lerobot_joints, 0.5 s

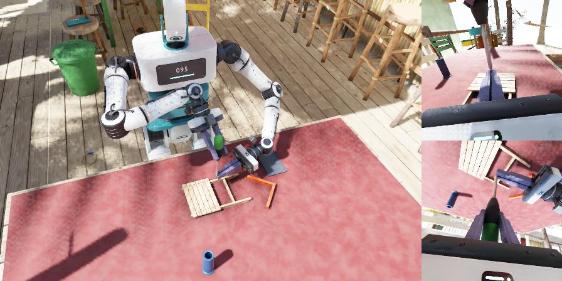R joints 87 13 -83 117 50 -91 80, 463 59 259, 60 22 -77, -34 94 0, 35. L joints 16 45 -43 93 137 -43 79, 447 65 102, 26 -96 -14, -97 -26 0, 2. Torso joints 373. Base. Camera 1231 -249 1186, -66 23 -72, 32 95 1
{"right_j1.pos": 86.6, "right_j2.pos": 13.2, "right_j3.pos": -83.2, "right_j4.pos": 116.7, "right_j5.pos": 50.0, "right_j6.pos": -91.1, "right_j7.pos": 80.4, "right_grip.pos": 27, "left_j1.pos": 16.1, "left_j2.pos": 45.1, "left_j3.pos": -42.8, "left_j4.pos": 92.6, "left_j5.pos": 136.9, "left_j6.pos": -42.9, "left_j7.pos": 79.3, "left_grip.pos": 1, "t1.pos": 372.6, "forward.pos": 0.0, "left.pos": 0.0, "turn_left.pos": 0.0}

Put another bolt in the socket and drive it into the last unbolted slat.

{"right_j1.pos": 85.6, "right_j2.pos": 18.5, "right_j3.pos": -82.2, "right_j4.pos": 118.4, "right_j5.pos": 52.3, "right_j6.pos": -82.5, "right_j7.pos": 68.4, "right_grip.pos": 0, "left_j1.pos": 21.6, "left_j2.pos": 42.7, "left_j3.pos": -44.4, "left_j4.pos": 85.2, "left_j5.pos": 137.0, "left_j6.pos": -53.3, "left_j7.pos": 78.9, "left_grip.pos": 0, "t1.pos": 372.7, "forward.pos": -0.2, "left.pos": 0.0, "turn_left.pos": 0.0}
